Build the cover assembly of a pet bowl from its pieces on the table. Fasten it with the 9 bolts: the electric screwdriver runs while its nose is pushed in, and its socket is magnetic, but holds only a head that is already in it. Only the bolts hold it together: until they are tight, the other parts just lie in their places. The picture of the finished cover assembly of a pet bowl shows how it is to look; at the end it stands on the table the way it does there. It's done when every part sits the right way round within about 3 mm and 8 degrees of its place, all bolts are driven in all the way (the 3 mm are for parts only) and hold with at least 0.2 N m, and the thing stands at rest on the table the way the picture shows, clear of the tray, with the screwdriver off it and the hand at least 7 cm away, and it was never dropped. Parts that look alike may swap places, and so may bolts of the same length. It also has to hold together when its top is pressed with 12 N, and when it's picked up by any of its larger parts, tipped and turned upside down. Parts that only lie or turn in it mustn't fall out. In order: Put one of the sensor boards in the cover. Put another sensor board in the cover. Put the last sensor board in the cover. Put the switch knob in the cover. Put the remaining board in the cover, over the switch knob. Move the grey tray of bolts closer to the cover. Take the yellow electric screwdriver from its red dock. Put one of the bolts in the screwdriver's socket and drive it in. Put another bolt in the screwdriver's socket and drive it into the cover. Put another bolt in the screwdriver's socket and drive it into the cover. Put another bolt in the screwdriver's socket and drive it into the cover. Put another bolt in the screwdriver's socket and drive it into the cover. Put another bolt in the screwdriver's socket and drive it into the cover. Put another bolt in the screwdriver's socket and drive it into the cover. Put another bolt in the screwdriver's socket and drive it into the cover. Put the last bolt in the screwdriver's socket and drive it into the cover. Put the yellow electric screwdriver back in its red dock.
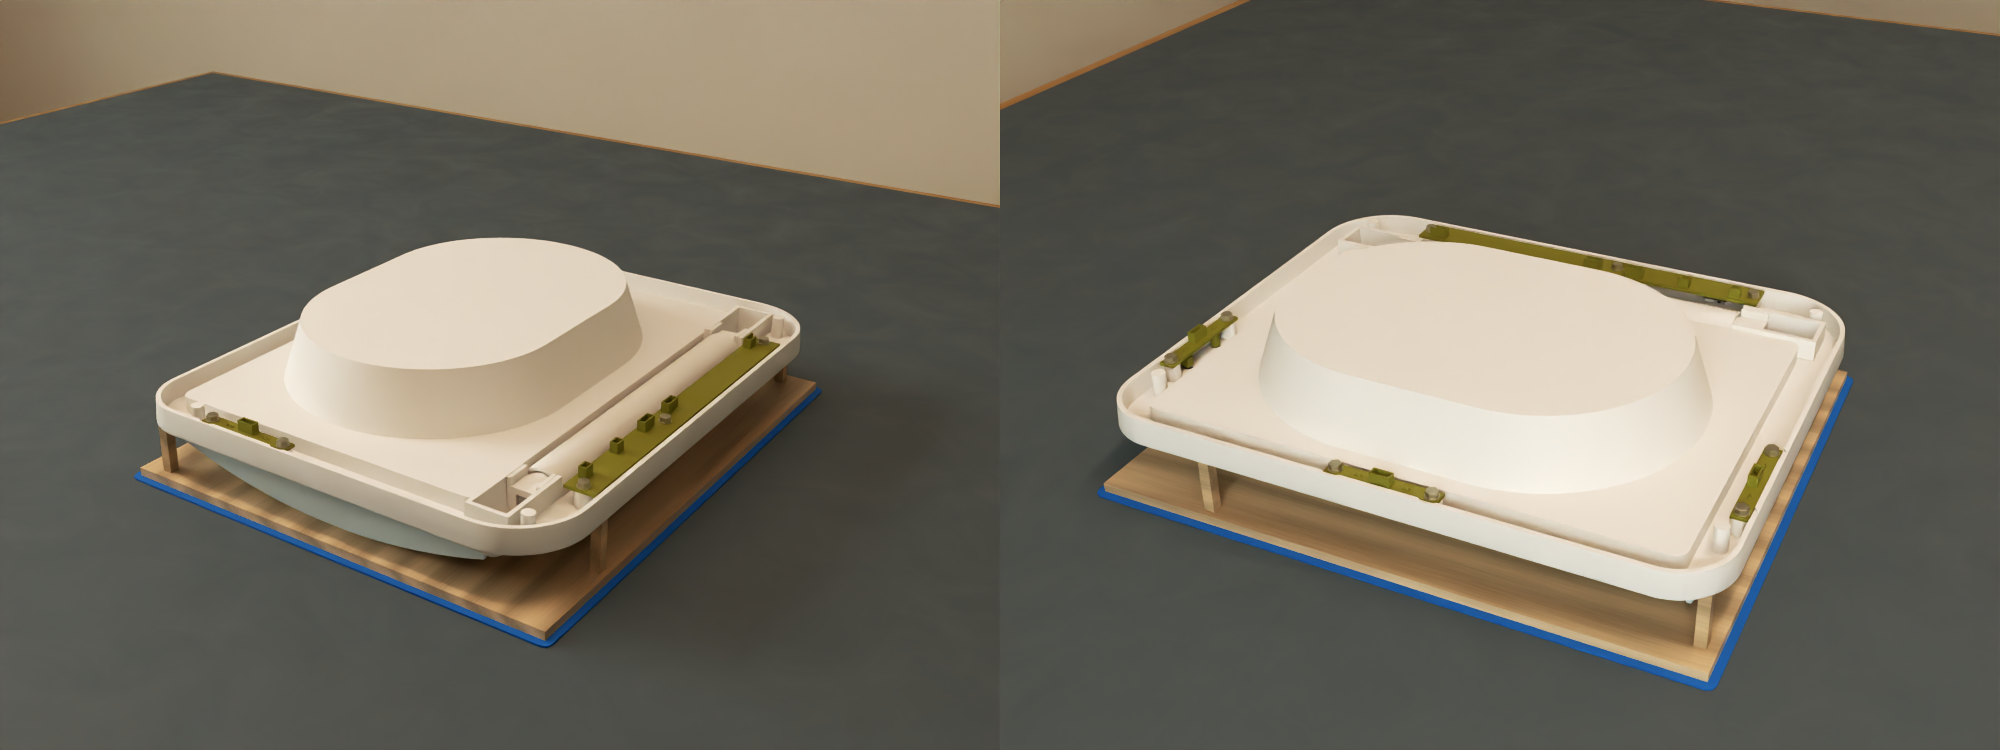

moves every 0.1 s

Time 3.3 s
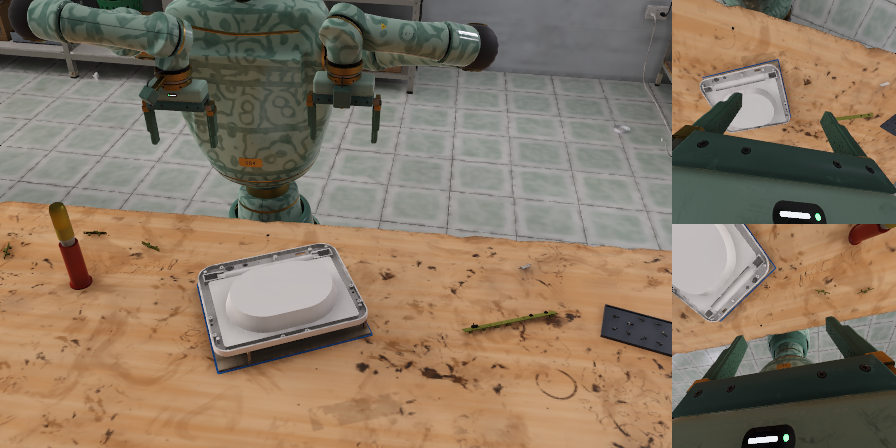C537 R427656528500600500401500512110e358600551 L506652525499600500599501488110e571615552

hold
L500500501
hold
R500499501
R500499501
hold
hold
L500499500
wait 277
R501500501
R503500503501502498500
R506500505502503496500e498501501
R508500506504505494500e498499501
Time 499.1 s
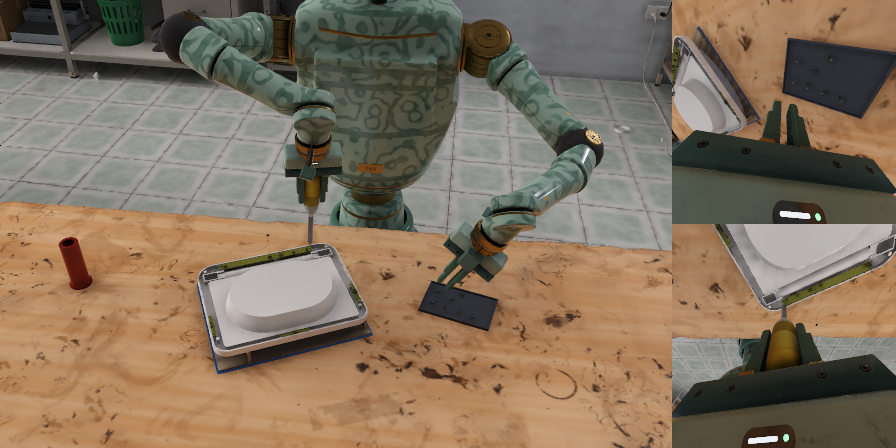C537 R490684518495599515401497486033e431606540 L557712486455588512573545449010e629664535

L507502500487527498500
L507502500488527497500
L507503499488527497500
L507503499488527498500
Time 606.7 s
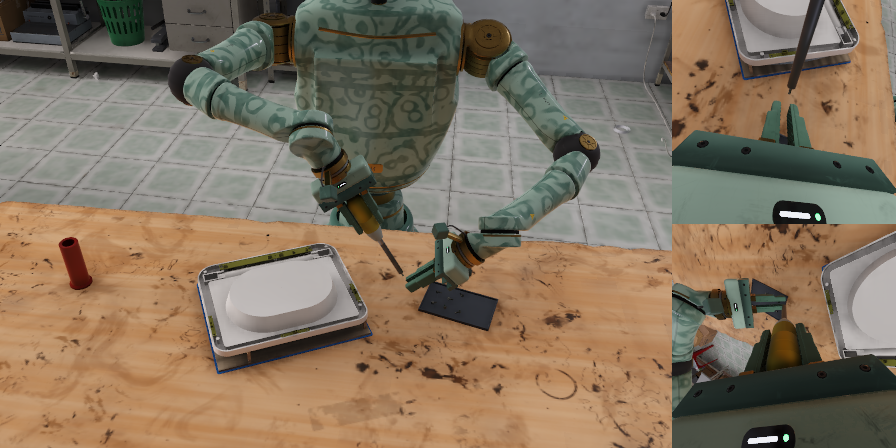C537 R520679490550586494414549485033e433625535 L540715488428569508511501599011e628666535

hold
hold
hold
hold
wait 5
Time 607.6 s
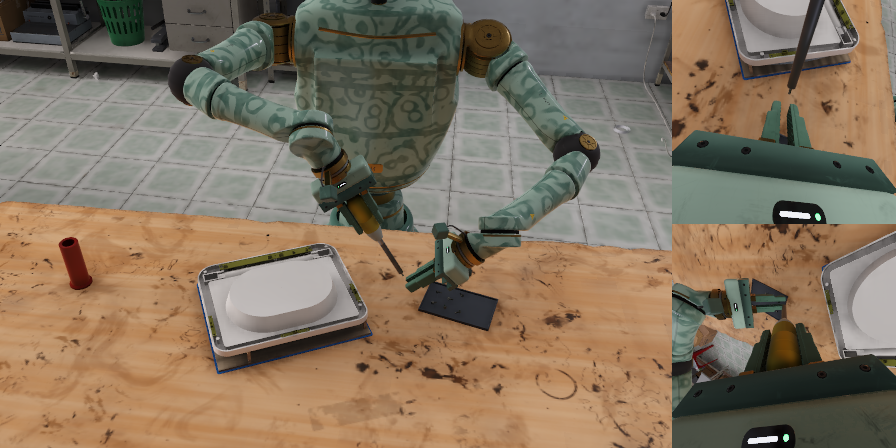C537 R520679490550586494414549485033e433625535 L540715488428569508511501599011e628666535

R498497501 L501498500
R496494502500500501500 L503495500
R490490504500500503500 L506492500498502500500
R481485507502499505500 L509491500495505500500
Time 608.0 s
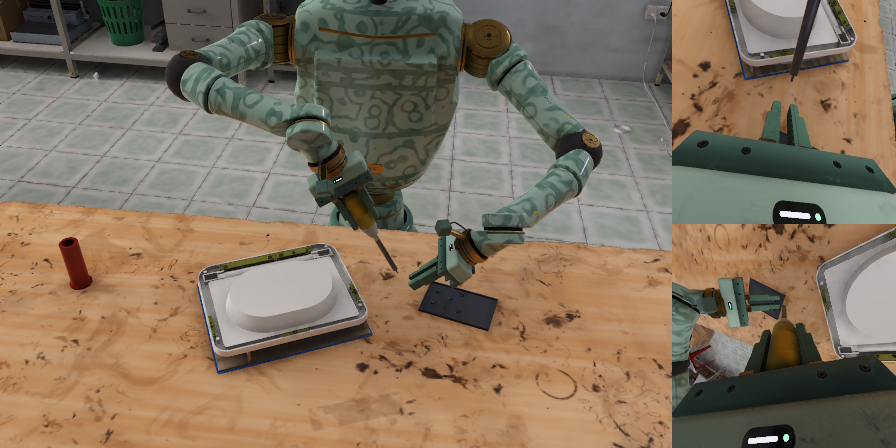C537 R516676491547588495413546485033e432623536 L542713487428569508514503599011e629665536

R471482512503499508500 L509493500491510500500
R462483516504499511500 L507496500487515499500
R456487519505499514500 L505498501483519498500
R454492521506499515500e486477515 L504499501482522498500
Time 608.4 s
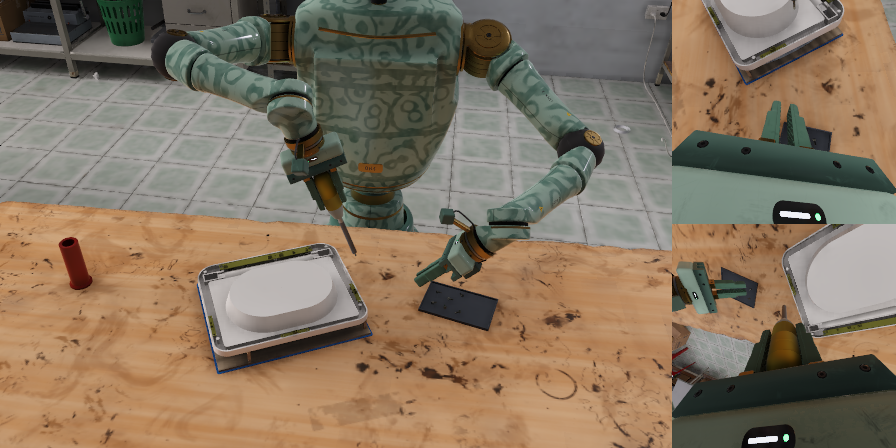C537 R499671498531595501406531486033e426615541 L545712487432572510538523590011e630664536

R453497523506499515500 L504500501482523499500
R454503524506499516500 L505500502482522499500
R457511523506499516500 L505501503482522499503
R460517521506499515500 L504501501482523499500
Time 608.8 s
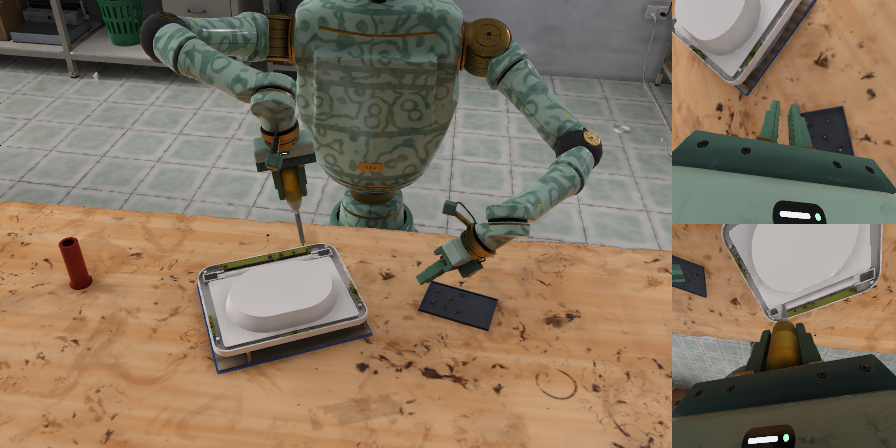C537 R480674508509599509401510487033e420608547 L547712488437576512565544562014e629664536

R466521517506499514500 L504501501482524499496
R477522512504499510500 L504500501483524499500
R488518507503499506500 L504500502484524499500
R495512503501500503500 L504500502484524499500
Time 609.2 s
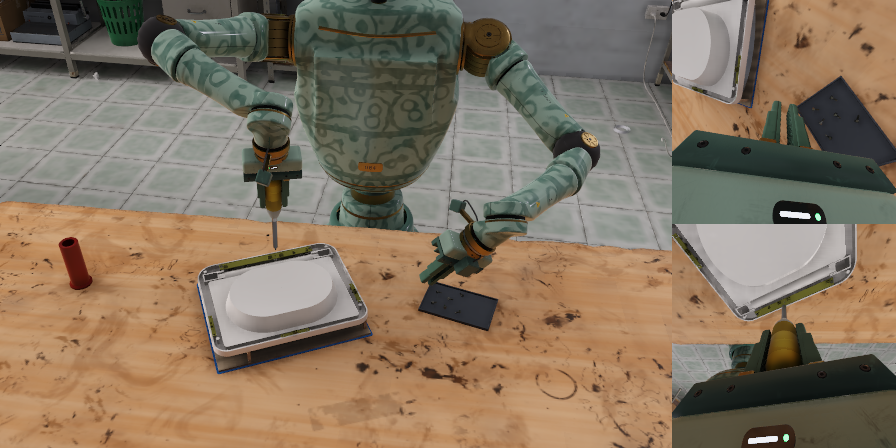C537 R471683512496599515401498486033e418610547 L548712488443581514581554521010e628665535

R499506501 L504500501484524500500
L504501501484524500500
R500499500 L505502502485525499500
L505502502485525499500
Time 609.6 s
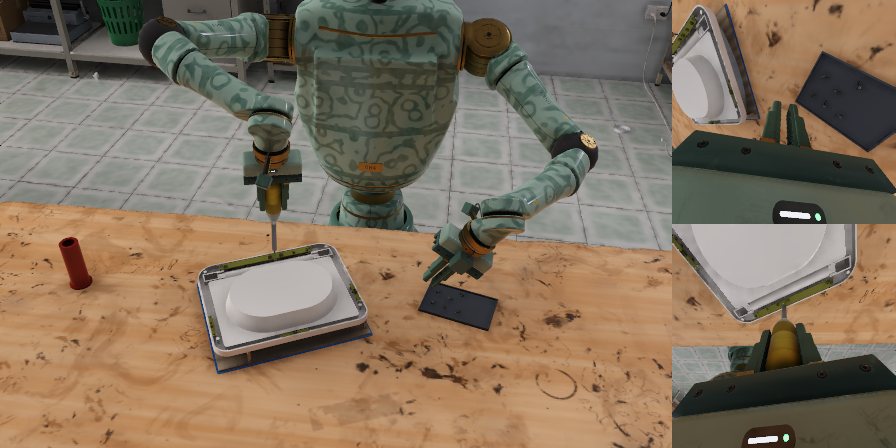C537 R471684512495599515401497486033e418611547 L550713489449585515581553476010e627666535

L504502501485525499500
L503502502486526499500
L504501502487526499500
L504501502487526500500
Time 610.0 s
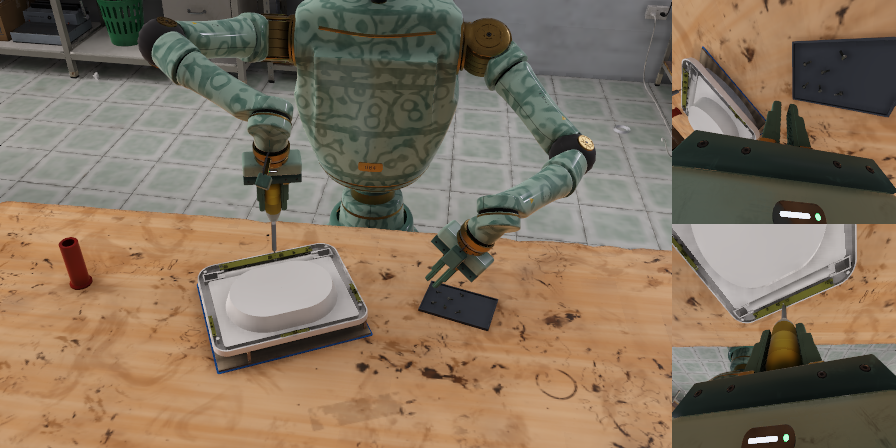C537 R471684512495599515401497486033e418611547 L552714489456588515564543437010e626666534

L503502502487526500500
L503502502487526499500
L503502501488526499500
L504502501488527499500
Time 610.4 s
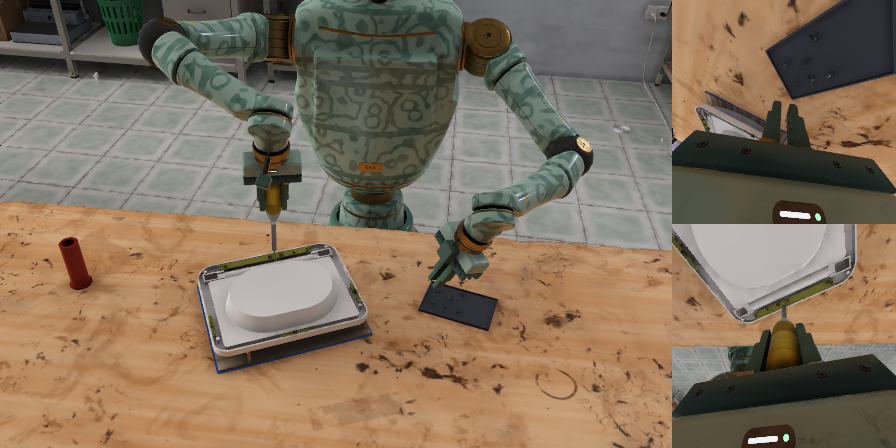C537 R471684512495599515401497486033e418611547 L553715490462592515532528410010e625667534

L504502501489527499500
L504502501489527499500
L504502501489527499500e497506500
L504502501490527499500
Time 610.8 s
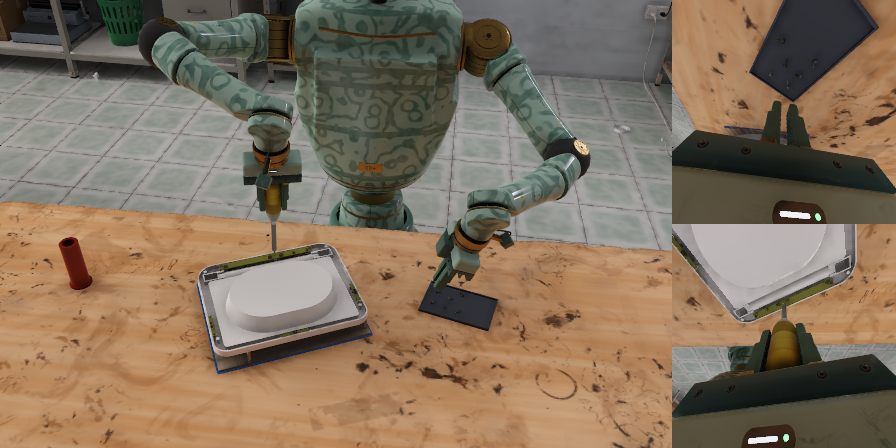C537 R471684512495599515401497486033e418611547 L555716490470594513492511401010e623669534

L504503501490527498500
L504503501491528498500
L504503502492528498500
L503503502492527498500
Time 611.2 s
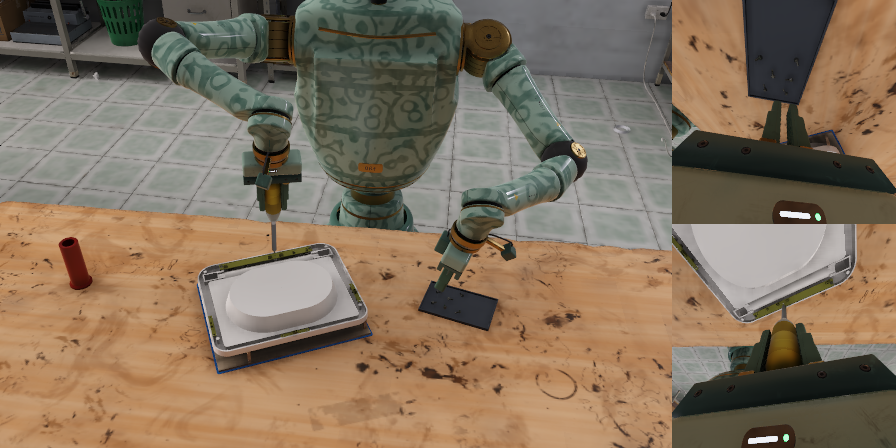C537 R471684512495599515401497486033e418611547 L557718491478597512452499412010e622670534

L503503502492528498500
L504503501492528498500
L504503501493528498500
L503503501493528498500
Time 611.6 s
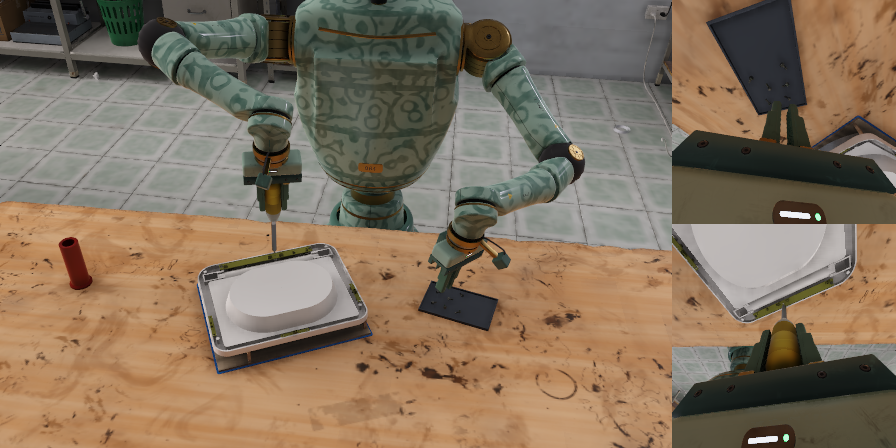C537 R471684512495599515401497486033e418611547 L558719491485599509419493442010e621671534

L503503501494528498500
L503503501494529497500
L503503501494529497500e495506501
L503503500495528496500
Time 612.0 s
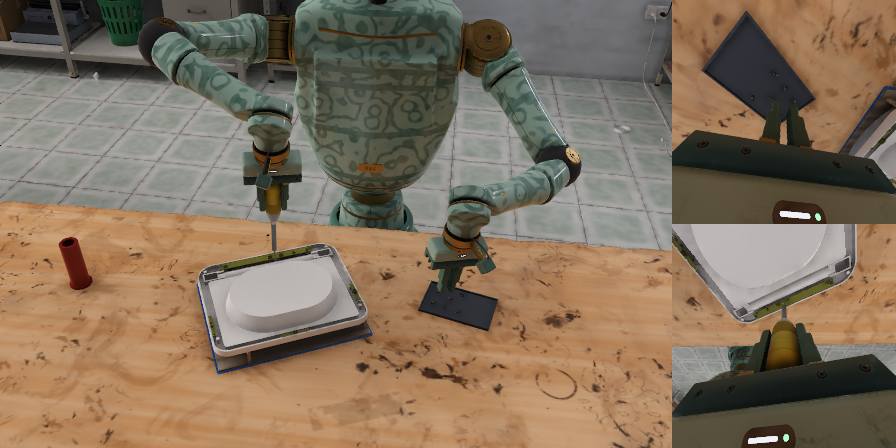C537 R471684512495599515401497486033e418611547 L560721491492600505402493483010e620673534

L503503500496528496500
L503503500496528496500
L502505501496526497500
L501508500497521497500
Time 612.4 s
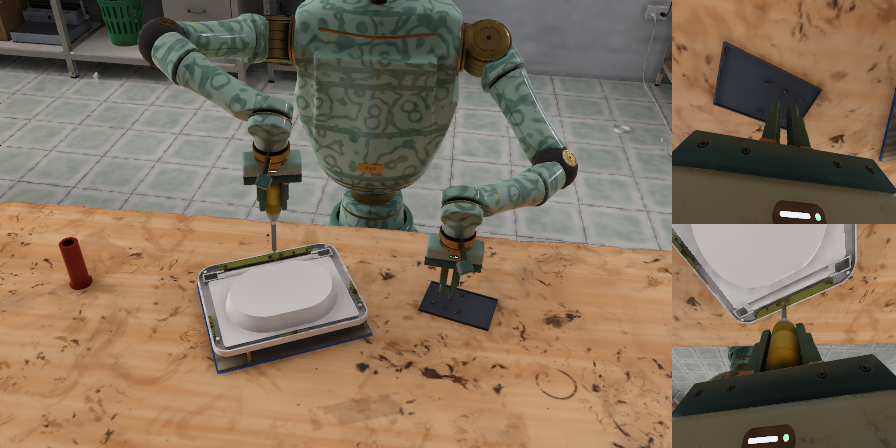C537 R471684512495599515401497486033e418611547 L561723491499600501403499523010e618674535

L500509500499514498500
L501508500499507499500
L501505500
L501502500500500500500
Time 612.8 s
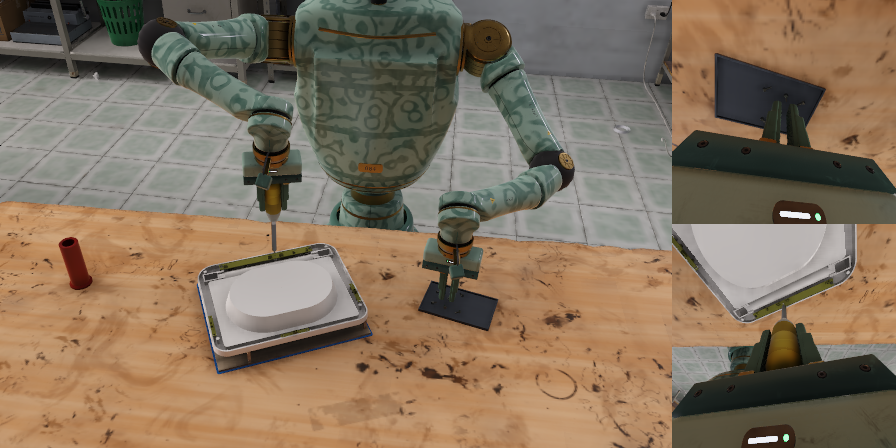C537 R471684512495599515401497486033e418611547 L561726491501600500405501533010e617676535

L500500501
hold
hold
hold
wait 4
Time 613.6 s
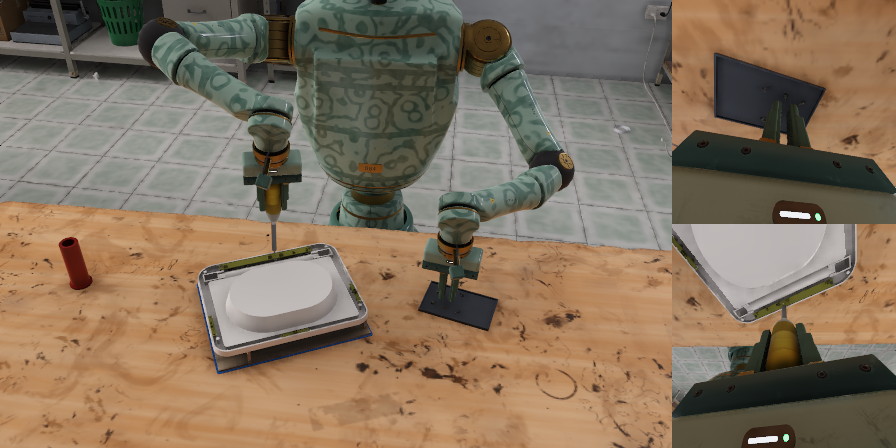C537 R471684512495599515401497486033e418611547 L561726491501600500405501533010e617676535

hold
hold
hold
hold
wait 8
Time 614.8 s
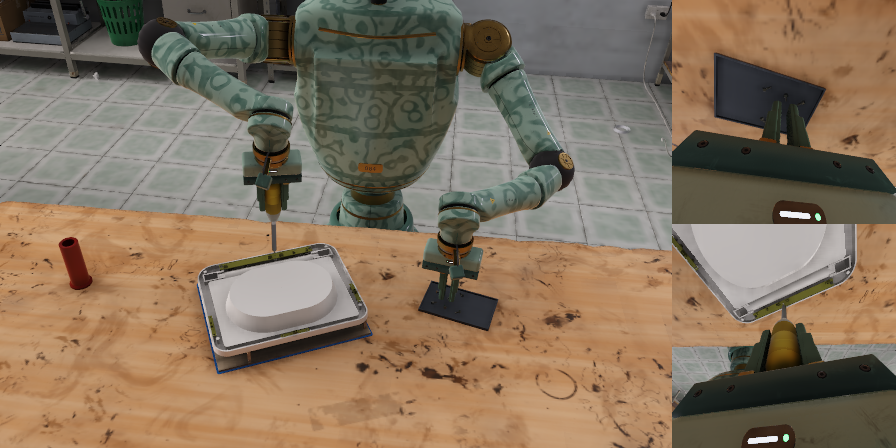C537 R471684512495599515401497486033e418611547 L561726491501600500405501533010e617676535

hold
hold
hold
hold
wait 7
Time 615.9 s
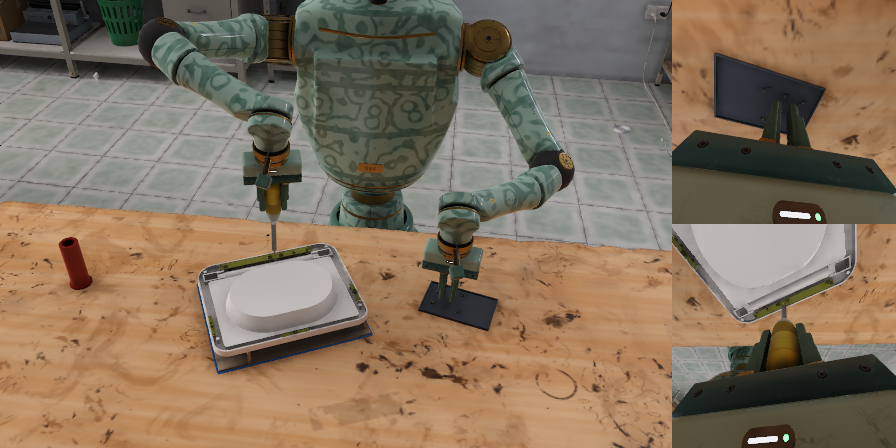C537 R471684512495599515401497486033e418611547 L561726491501600500405501533010e617676535

hold
hold
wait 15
R502500501
hold
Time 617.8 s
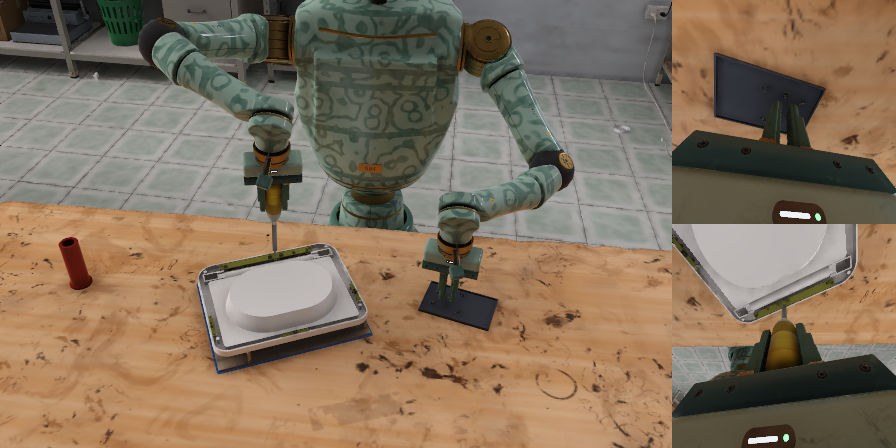C537 R471684512495599515401497486033e418611547 L561726491501600500405501532010e617676535

R501501501
R500501501
R500501501
R500501500
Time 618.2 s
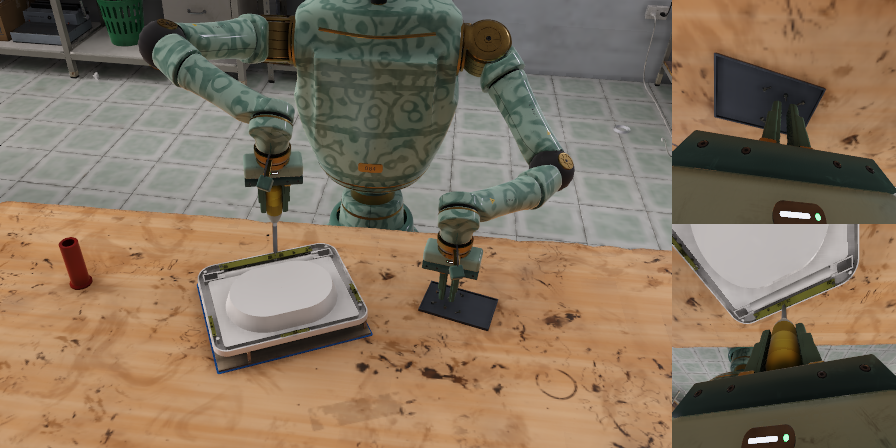C537 R471685512495599515401497486033e419612547 L561726491501600500405501533010e617676535

R500501501
R500500501
hold
R500500500
hold
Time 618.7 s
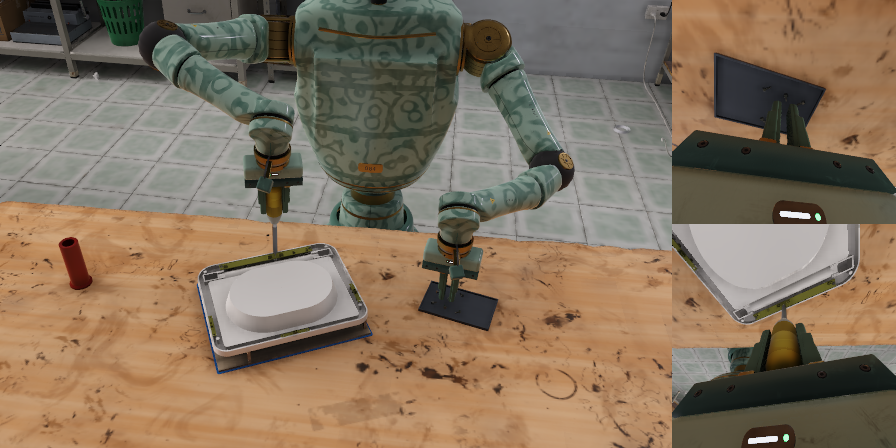C537 R471686512495599515401497486033e419612546 L561726491501600500405501533010e617676535

R500499501
hold
hold
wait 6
R500499500
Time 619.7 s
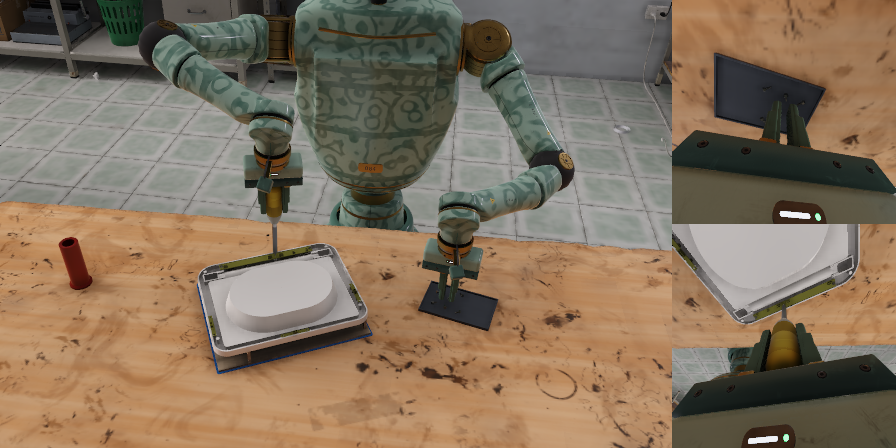C537 R471686512495599515401497486033e419612546 L561726491501600500405501533010e617676535

hold
R500499499
hold
R501499500
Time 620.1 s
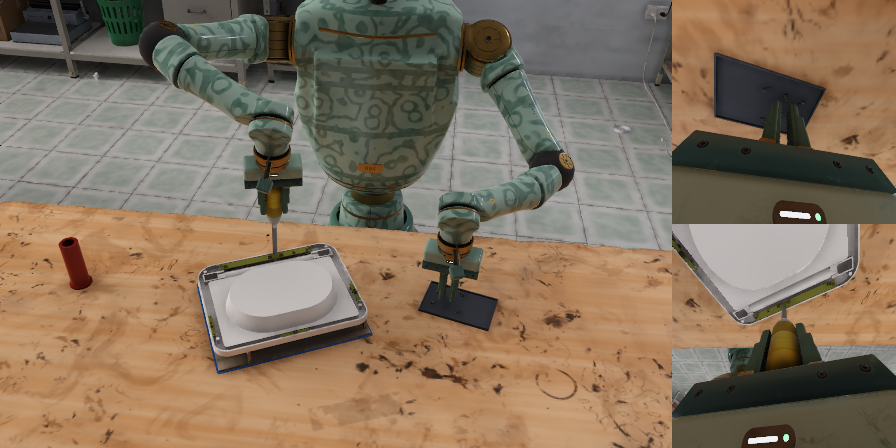C537 R471686511495599515401497486033e419612546 L561726491501600500405501533010e617676535

R501498500
hold
R500498500
hold
R501499499
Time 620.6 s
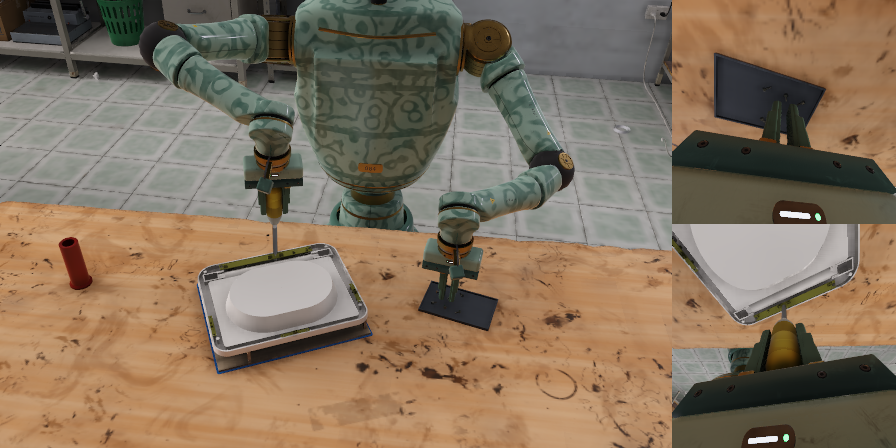C537 R471686511495599515401497486033e419612546 L561726491501600500405501533010e617676535

R501499500
R500499502
R499499504498500499500
R498498505496500499500
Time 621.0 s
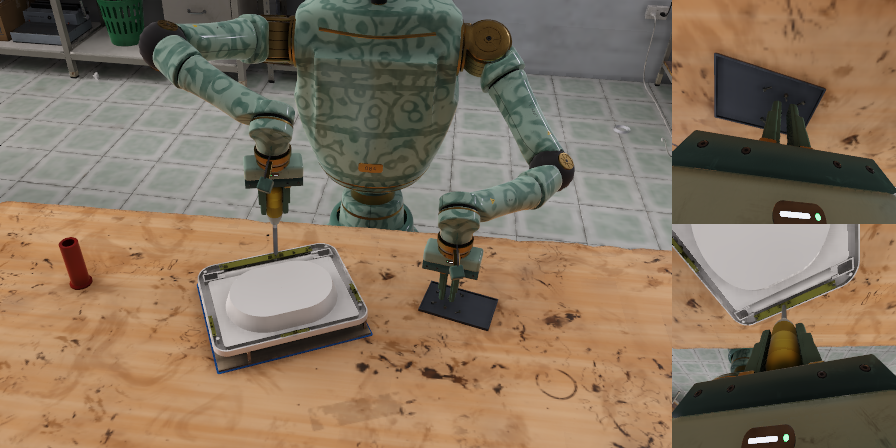C537 R471686512496599513401498486033e418612547 L561726491501600500405501532010e617676535

R498498506496500499500
R498499507496500498500
R498499507495500498500
R498499506495500498500
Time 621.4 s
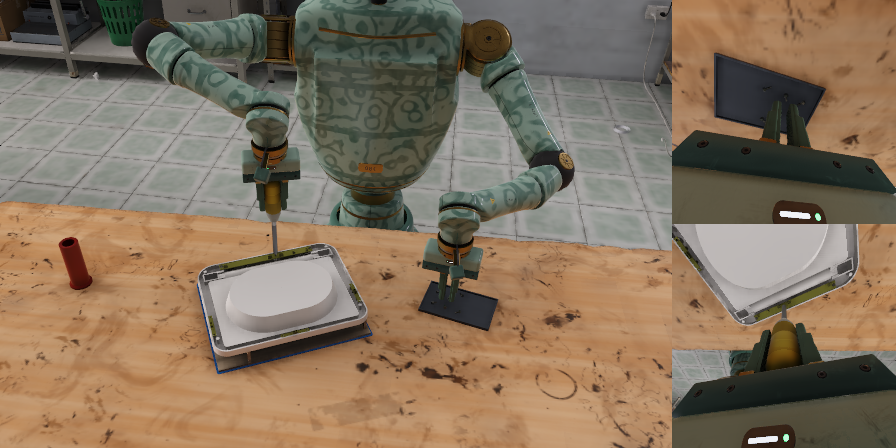C537 R471685514498600506401499486033e414612551 L561726491501600500405501532010e617676535

R498500506496500499500
R499500506497500499500
R499500505498500499500
R499501503
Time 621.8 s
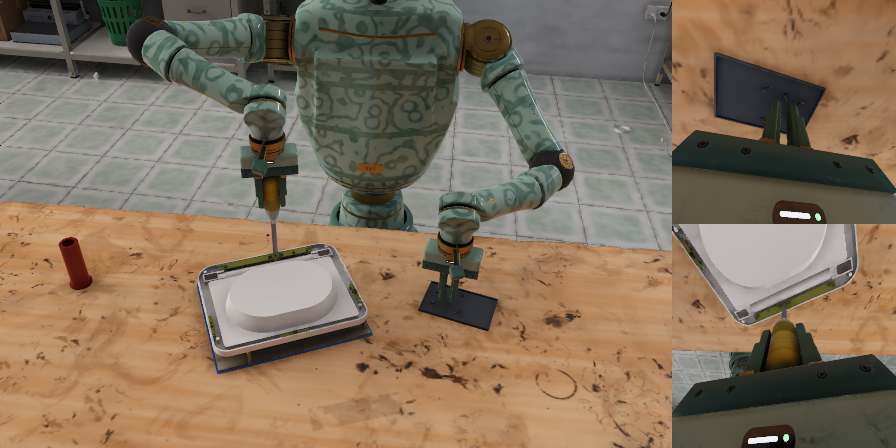C537 R470685516500600500401500486033e410613554 L561726491501600500405501532010e617676535

R499501502
hold
R500501501
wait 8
R500500501
R501499500
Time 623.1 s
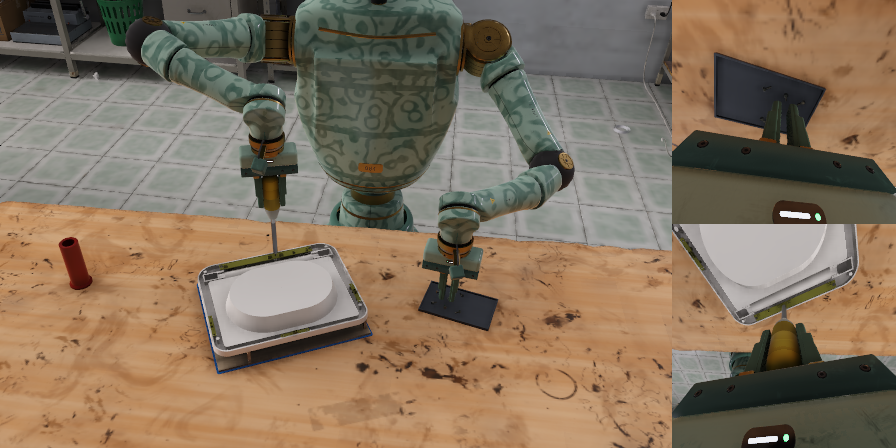C537 R470685516500600500401500486033e410613554 L561726491501600500405501533010e617676535

R501498499502500501500
R501498496504500501500
R502498494506500502500
R503498493507500503500
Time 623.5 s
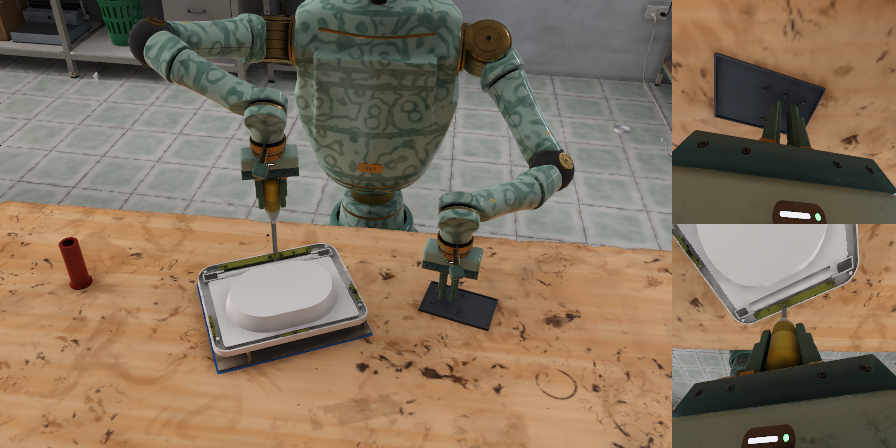C537 R470685515498600506401499486033e413612551 L561726491501600500405501533010e617676535

R504498493507500503500
R503499494505500502500
R502499496503500501500
hold
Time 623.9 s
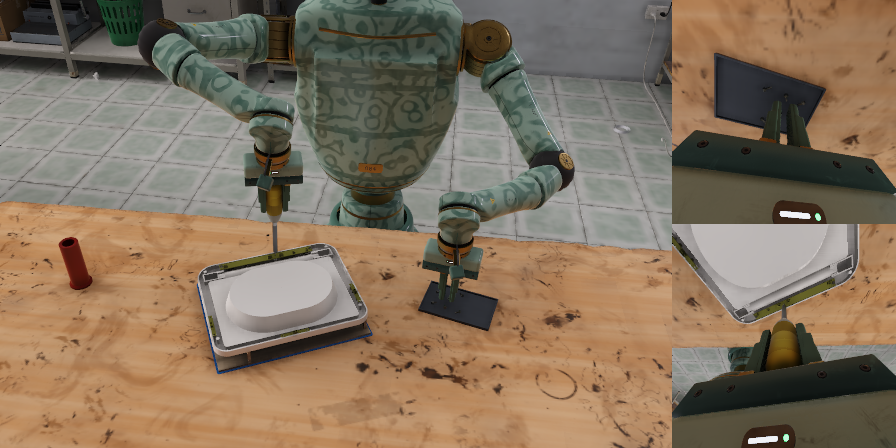C537 R471685512495599514401497486033e419612547 L561726491501600500405501533010e617676535

R500498500
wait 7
R500499501
hold
R501500501
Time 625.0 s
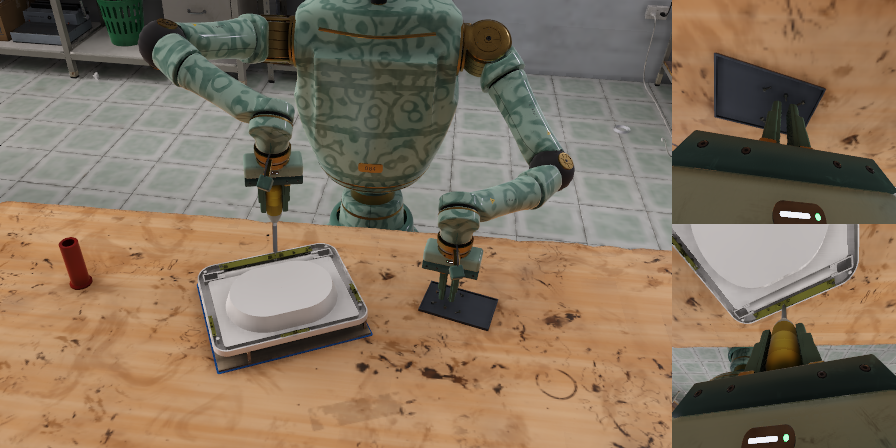C537 R471685512495599514401497486033e419612547 L561726491501600500405501533010e617676535

R501500501
R500500501
R500500501
R500500501
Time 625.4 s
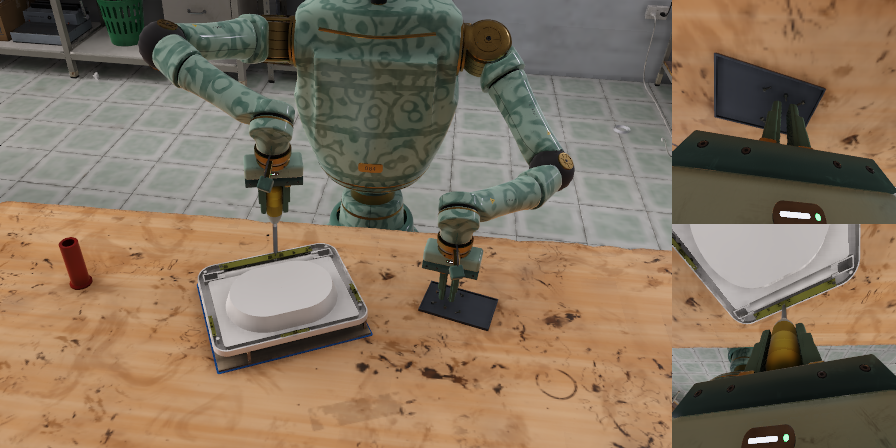C537 R471686512495599514401497486033e419612546 L561726491501600500405501533010e617676535

R500500501
R500501500
R500499501
hold
R500498500500500500500
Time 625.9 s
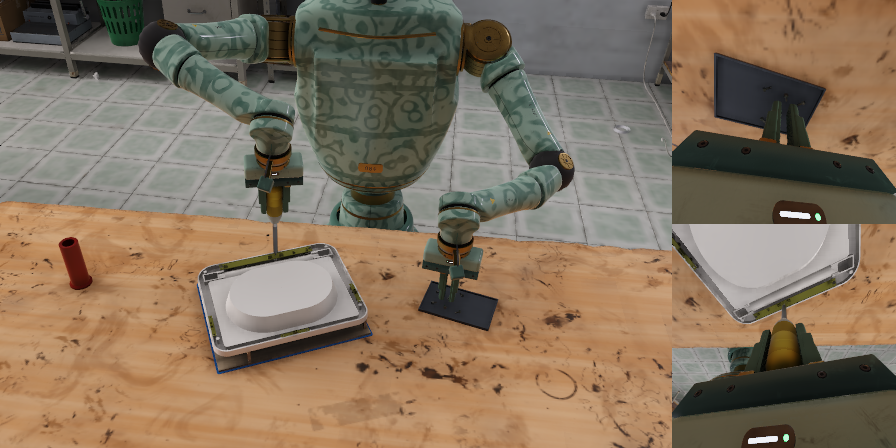C537 R471686512495599515401497486033e418612547 L561726491501600500405501532010e617676535

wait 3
R500499501
hold
hold
R500499500
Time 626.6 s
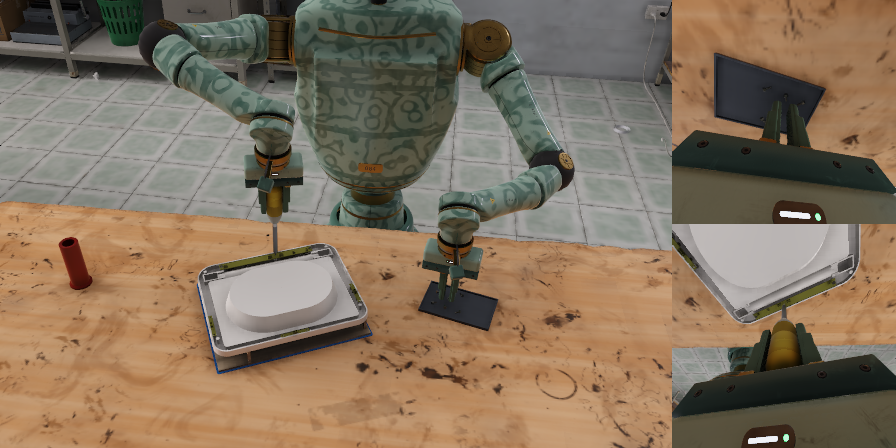C537 R471686512495599515401497486033e419612546 L561726491501600500405501533010e617676535

R500499499
R501499499
R501499499
hold
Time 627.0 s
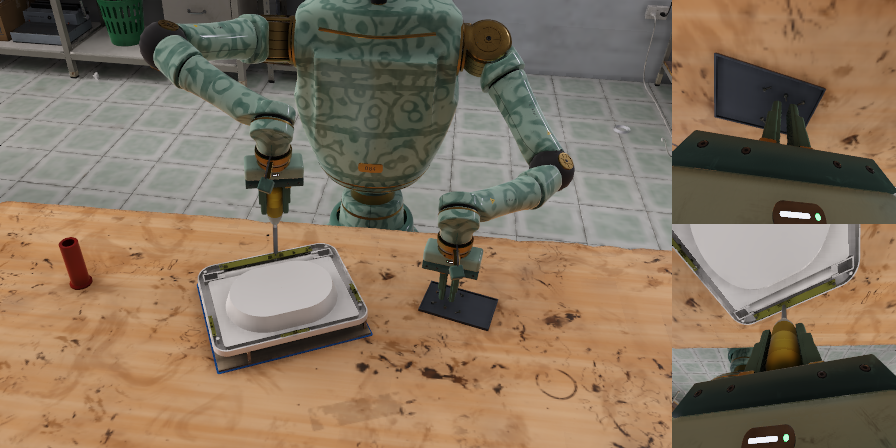C537 R472686512495599515401497486033e419612546 L561726491501600500405501532010e617676535

R500499500
R500499500
R501499499
hold
R501499499
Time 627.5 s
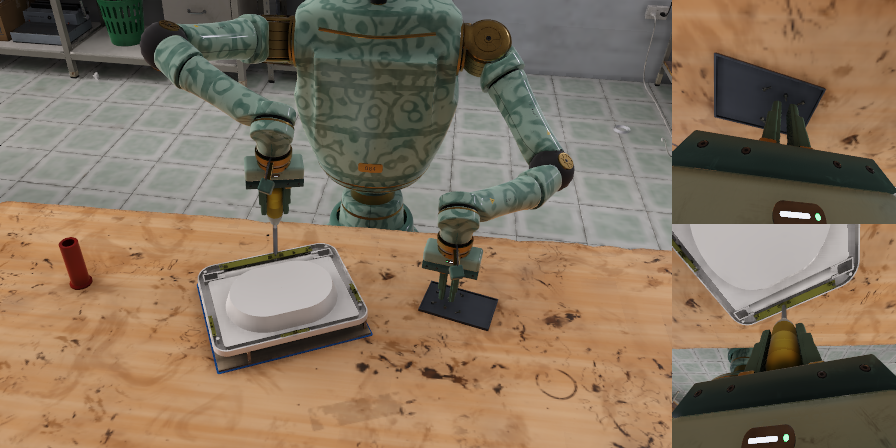C537 R472686511495599515401497486033e420612546 L561726491501600500405501533010e617676535

hold
R500499502499500499500
R499499504497500499500
R498499506496500499500
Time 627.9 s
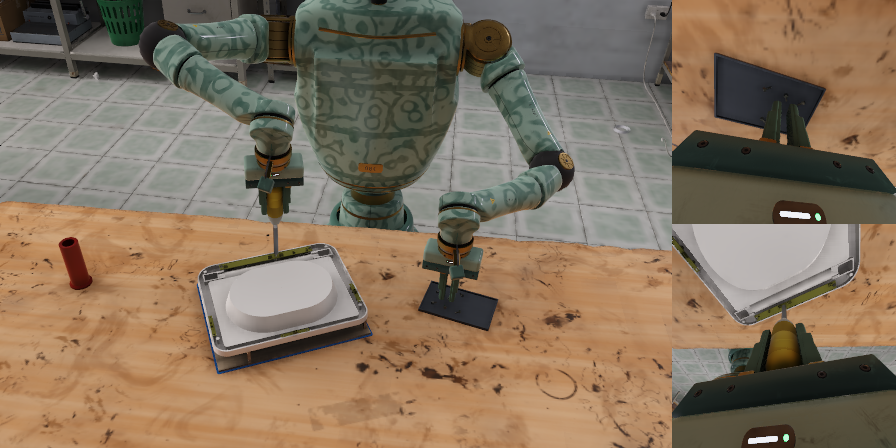C537 R472686512496599513401498486033e418612547 L561726491501600500405501533010e617676535

R498499507496500498500
R498499507496500498500
R498499507495500498500
R498499507495500499500
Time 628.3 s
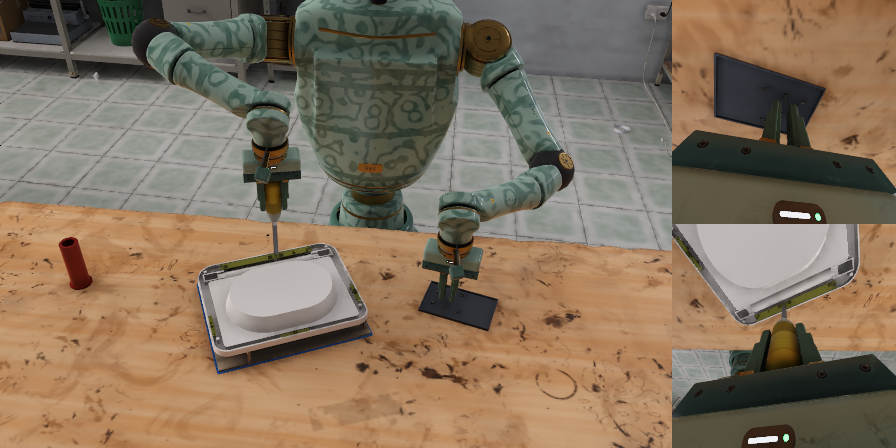C537 R471685514499600505401499486033e414612551 L561726491501600500405501532010e617676535

R498499507496500499500
R498499506497500499500
R499499504498500499500
R499499502
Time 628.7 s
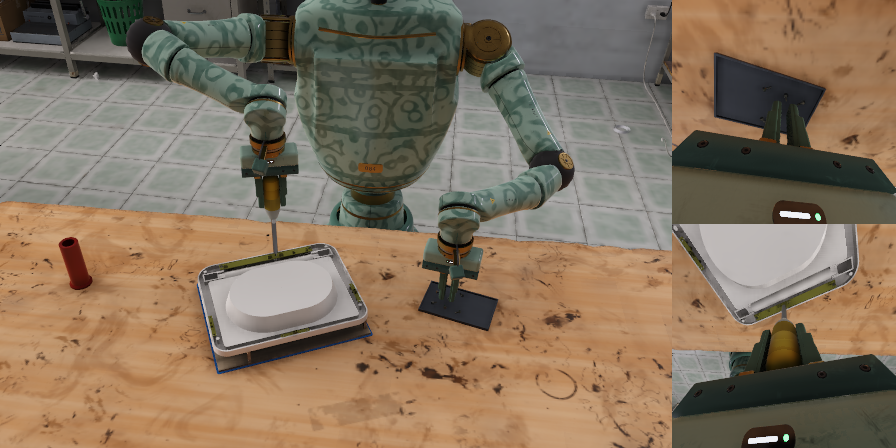C537 R470685516500600500401500486033e410613554 L561726491501600500405501532010e617676535

R499500501
R500500501
hold
hold
